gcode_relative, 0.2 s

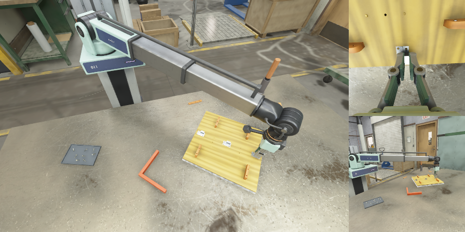R 825 597 38, -1 0 -100, -74 68 1, 7. Base. Camera 1029 167 670, -61 16 -77, 26 96 -1

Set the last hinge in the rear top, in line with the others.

G91 G1 X0.0 Y0.0 Z-1.1 A0.0 B0.0 C0.0 S6.2
